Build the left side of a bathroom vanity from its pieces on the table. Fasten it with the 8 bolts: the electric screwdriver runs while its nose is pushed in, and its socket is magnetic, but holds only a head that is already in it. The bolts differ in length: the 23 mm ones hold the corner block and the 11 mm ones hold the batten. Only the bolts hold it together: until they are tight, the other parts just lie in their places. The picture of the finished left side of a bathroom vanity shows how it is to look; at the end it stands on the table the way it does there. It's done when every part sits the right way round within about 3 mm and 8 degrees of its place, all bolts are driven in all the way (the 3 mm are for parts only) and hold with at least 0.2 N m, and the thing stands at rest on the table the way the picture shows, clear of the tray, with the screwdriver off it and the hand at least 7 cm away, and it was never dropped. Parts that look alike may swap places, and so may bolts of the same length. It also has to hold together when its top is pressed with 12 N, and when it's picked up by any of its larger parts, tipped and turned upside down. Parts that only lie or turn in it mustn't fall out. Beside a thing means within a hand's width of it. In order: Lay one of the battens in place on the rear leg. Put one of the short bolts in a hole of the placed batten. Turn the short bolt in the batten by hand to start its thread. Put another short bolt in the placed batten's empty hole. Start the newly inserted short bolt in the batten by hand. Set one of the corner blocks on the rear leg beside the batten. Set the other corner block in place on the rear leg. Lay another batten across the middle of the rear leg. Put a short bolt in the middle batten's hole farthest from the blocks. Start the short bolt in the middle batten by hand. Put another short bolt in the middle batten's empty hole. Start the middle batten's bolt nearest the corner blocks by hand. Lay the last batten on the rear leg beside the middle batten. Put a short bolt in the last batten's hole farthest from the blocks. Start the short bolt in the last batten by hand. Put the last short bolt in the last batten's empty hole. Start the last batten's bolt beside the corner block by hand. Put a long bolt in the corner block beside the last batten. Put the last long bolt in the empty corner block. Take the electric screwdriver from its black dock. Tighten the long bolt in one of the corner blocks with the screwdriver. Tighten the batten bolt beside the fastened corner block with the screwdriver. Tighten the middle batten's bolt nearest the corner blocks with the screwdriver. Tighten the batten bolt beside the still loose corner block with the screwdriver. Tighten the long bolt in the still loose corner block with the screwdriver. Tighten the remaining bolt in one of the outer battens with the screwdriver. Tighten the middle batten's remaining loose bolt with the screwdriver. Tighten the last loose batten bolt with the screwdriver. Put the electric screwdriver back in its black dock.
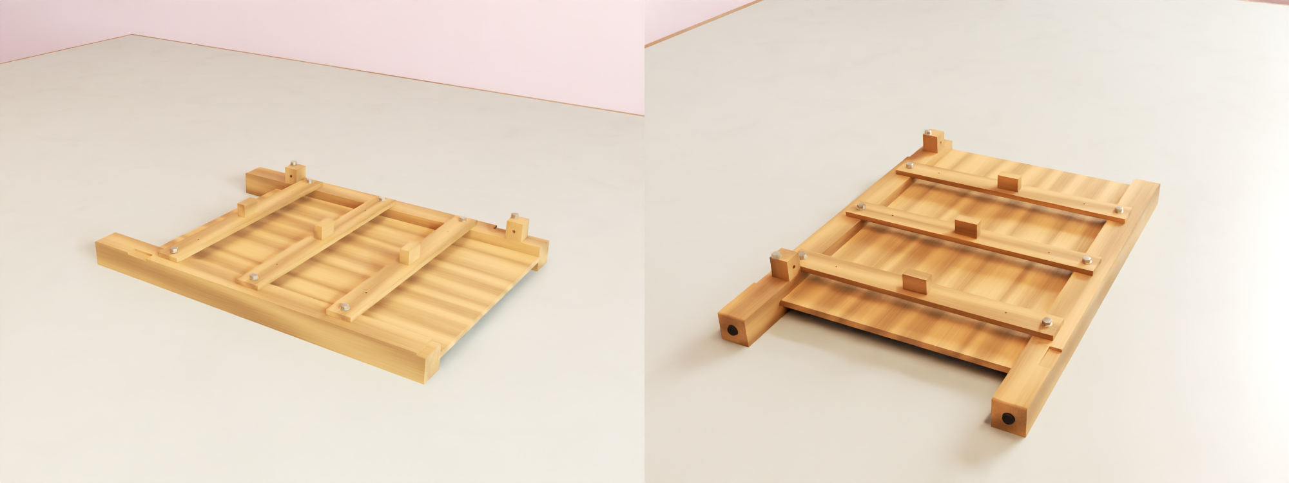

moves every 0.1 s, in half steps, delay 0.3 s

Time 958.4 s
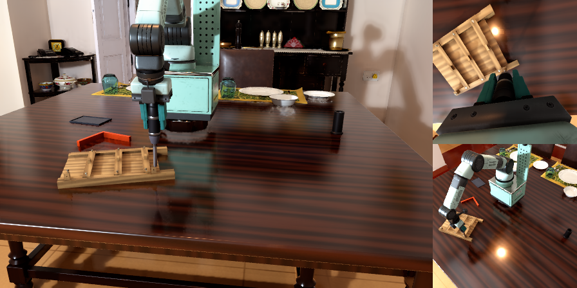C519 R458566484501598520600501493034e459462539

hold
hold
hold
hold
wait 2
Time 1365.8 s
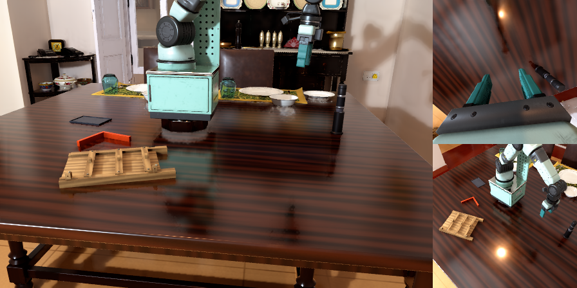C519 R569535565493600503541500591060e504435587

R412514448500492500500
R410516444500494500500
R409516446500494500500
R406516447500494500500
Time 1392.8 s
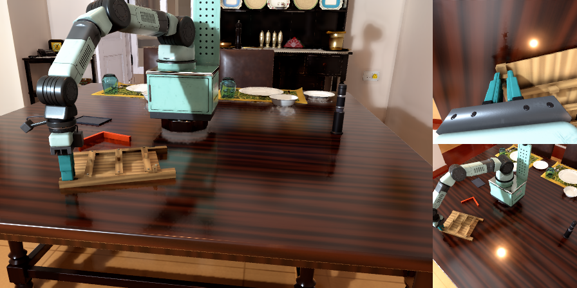C519 R401598470500600500479500598015e418495536

R499510502500486500500
R499510502500490500500
hold
R499510502500496500500
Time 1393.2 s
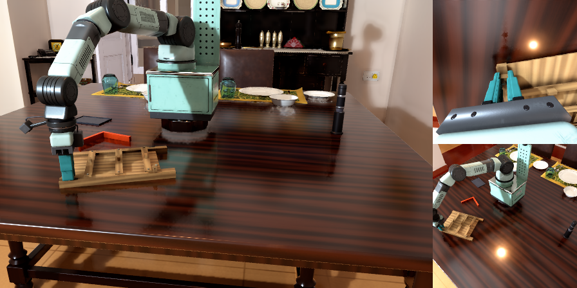C519 R401599470500600500472500596015e417495537

hold
hold
hold
hold
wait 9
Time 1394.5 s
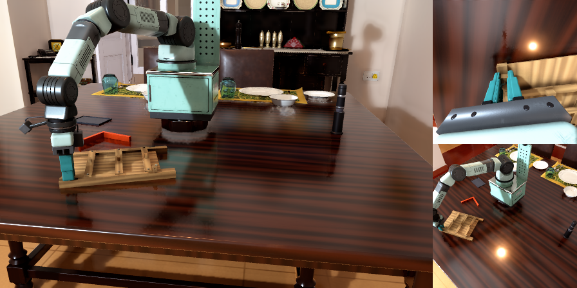C519 R401599470500600500470500595015e417495537

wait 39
R499510502500502500500
R499508502500506500500
R499508502500510500500
R499508502500510500500
R501506503500510500500
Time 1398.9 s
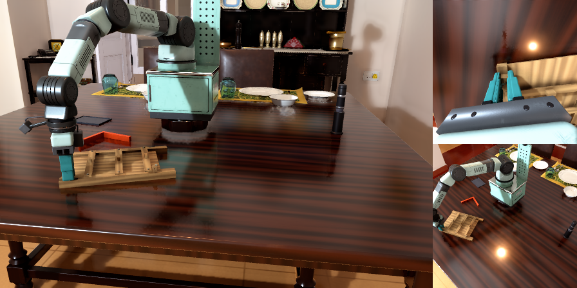C519 R401599470500600500473500596015e417495537

R501508503500512500500
R501508503500512500500
R501508503500512500500
hold
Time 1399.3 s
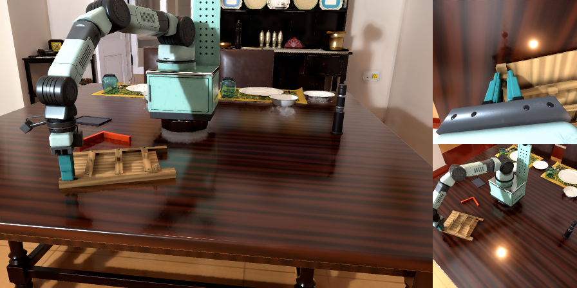C519 R401598470500600500480500598015e418495536

hold
hold
hold
hold
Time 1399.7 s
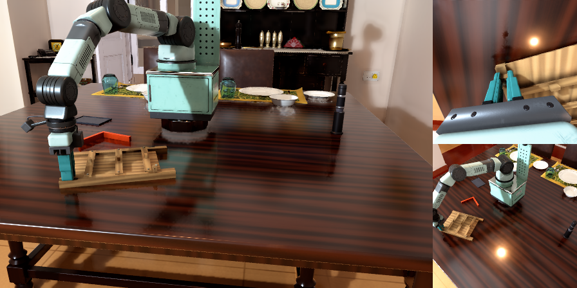C519 R401598470500600500485500599014e418495536

hold
hold
hold
hold
hold
R501508503500502500500
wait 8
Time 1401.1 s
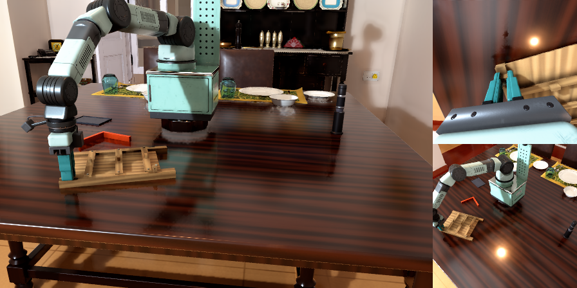C519 R401598470500600500486500599014e418495536

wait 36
R501506503500506500500
R501508503500508500500
R501508503500508500500
hold
hold
hold
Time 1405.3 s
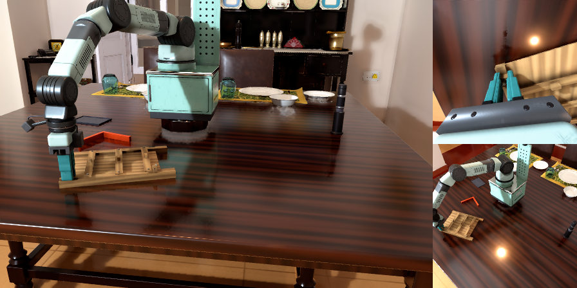C519 R401598470500600500489500599015e418495536

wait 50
R501506503500498500500
R501504503500492500500
R501504503502490501515
hold
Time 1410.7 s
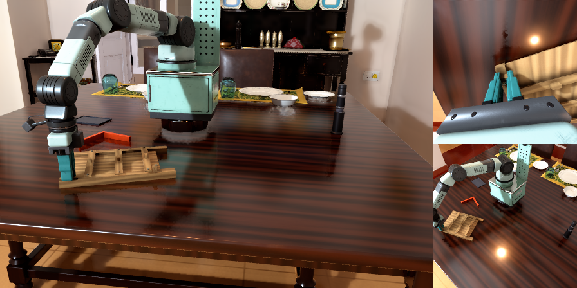C519 R401598470500600500489500599015e418495536

hold
hold
R498500499
hold
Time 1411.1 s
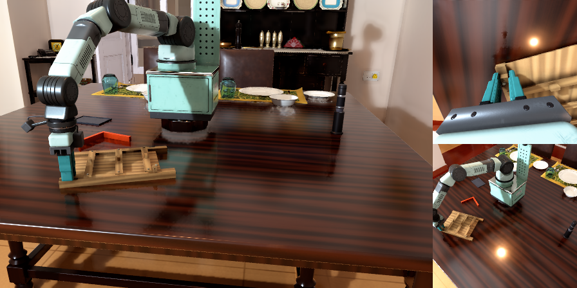C519 R401599471500600500484499599030e418495536

hold
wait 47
R500496500
R503476499
R508452498
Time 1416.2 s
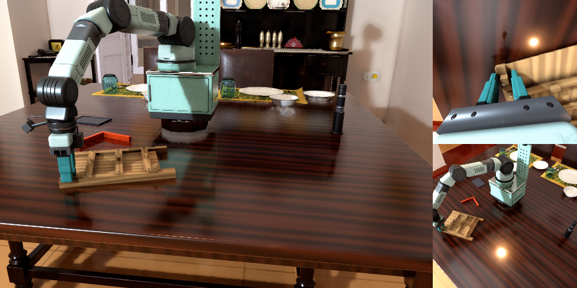C519 R401599470499600500484500599030e418495536

R538444504506502499500
R575450514511502498500
R598464522510502499500
R608474526506502499500
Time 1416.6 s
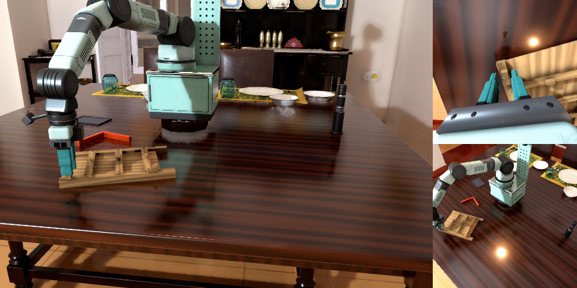C519 R405591471500600502485498599030e420488537

R606484528503502499500
R602492527
R603498526500502500500
R605502522497502501500
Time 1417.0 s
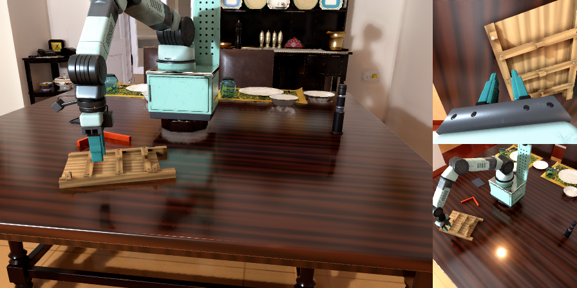C519 R427585476500600506486494599030e430476537

R596510521494502501500
R589520521493502500500
R557528516493502500500
R528532509
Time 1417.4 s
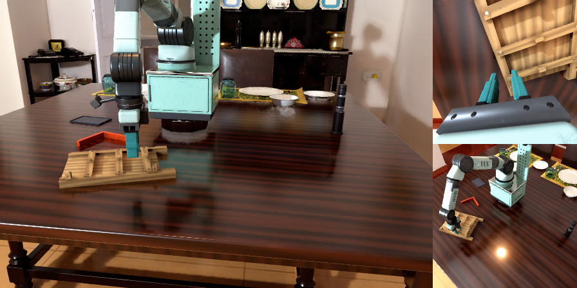C519 R451586482500600503488497599030e442469536

R511524505498500499500
R502510501498500499500
R498500499
hold
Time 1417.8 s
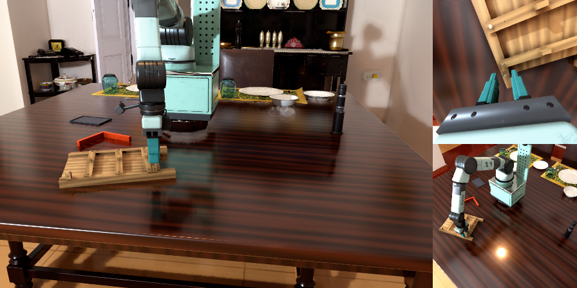C519 R457591484500600501489499599030e447470535

hold
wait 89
R500508500
R499514502
R501518503500498500500
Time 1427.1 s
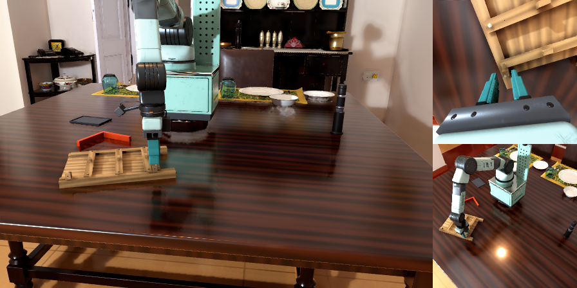C519 R457591484500600500489500599030e447470535

R501518503
R499516502
R500512500
R500510500
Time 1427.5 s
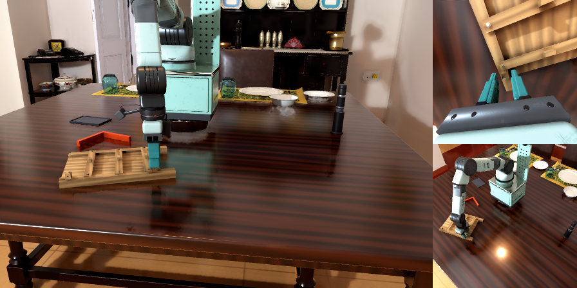C519 R457595484500600500488500599030e447472534

R500508500500500500470
hold
hold
hold
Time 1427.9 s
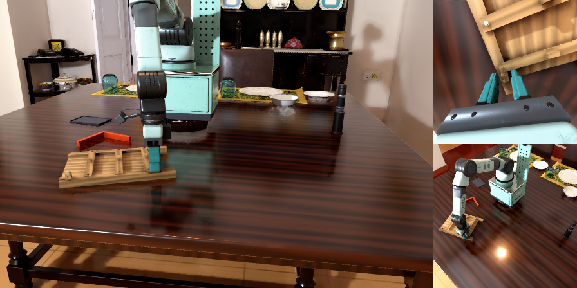C519 R457597484500600500488500599030e447474533

hold
hold
hold
hold
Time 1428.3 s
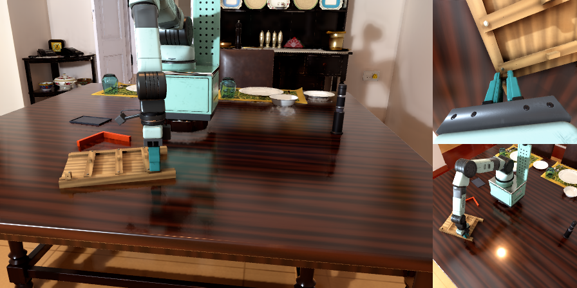C519 R457597484500600500488500599014e447474533

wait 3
Re484502502
hold
hold
R500502500
R500504500500500500500
R500508500
hold
hold
R500506500
R500506500500498500500
R500506500500496500500
R500506500500494500500
R500506500500492500500
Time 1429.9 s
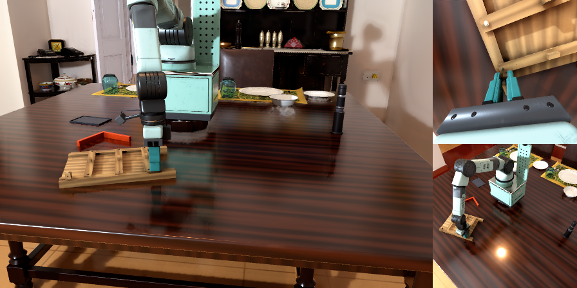C519 R457597484500600500487500599014e445474533

R500506500500490500500
R500506500498490499500
R500506500498492499500
hold
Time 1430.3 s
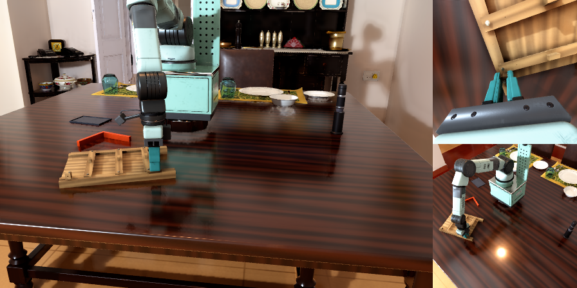C519 R457597484500600501484499599015e445475533

hold
R500508500
hold
hold
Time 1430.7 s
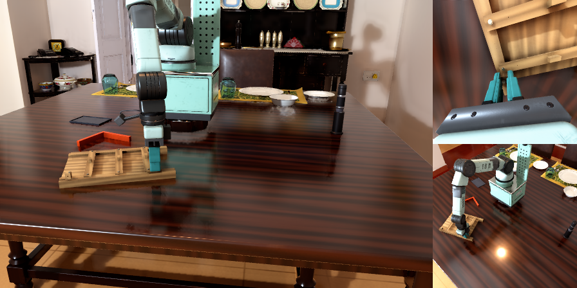C519 R457597484500600500481500598015e444474533

hold
hold
hold
Re491506499
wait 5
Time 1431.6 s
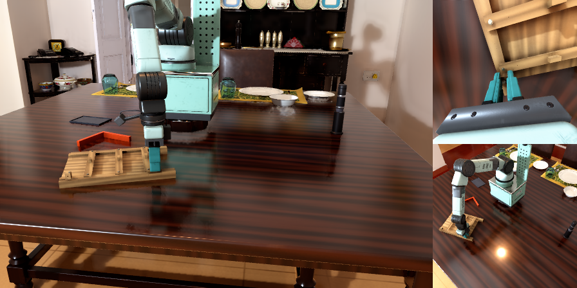C519 R457598484500600500481500598015e444475533

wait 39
R500506500500496500500
R500506500500492500500
R500506500500490500500
R500506500498492499500
hold
hold
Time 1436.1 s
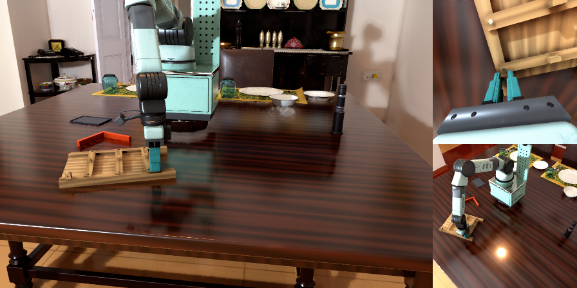C519 R457598484500600501478499598015e444475533

hold
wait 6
R500506500500498500500
hold
hold
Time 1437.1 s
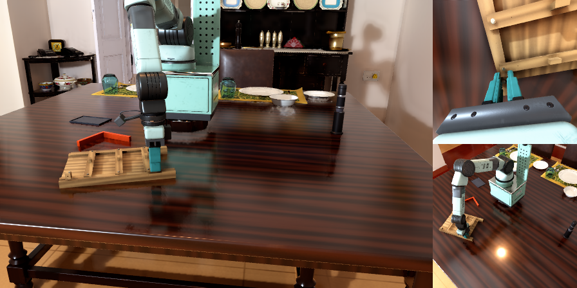C519 R457598484500600500476500597015e443475533

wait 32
R500504500498506499500
R500502500498518499515
R500502500500518500500
hold
hold
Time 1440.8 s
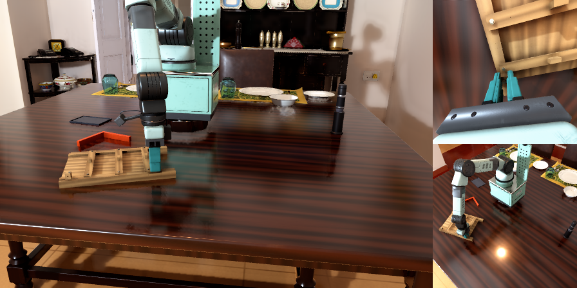C519 R457598484500600500482500598015e444475533

hold
hold
hold
hold
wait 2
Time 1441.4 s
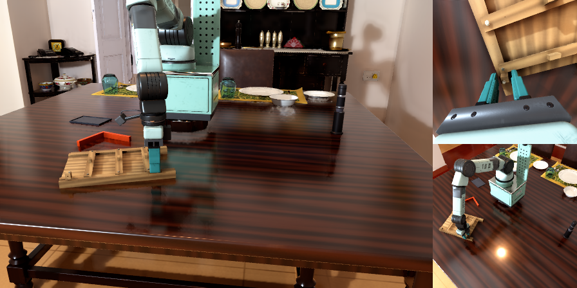C519 R457598484499600500486500599030e445475533

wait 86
R500500500
R500492500
R498482499500500500510
R498472499
R499460502500500500540
R501440510
R503426517
R502422516
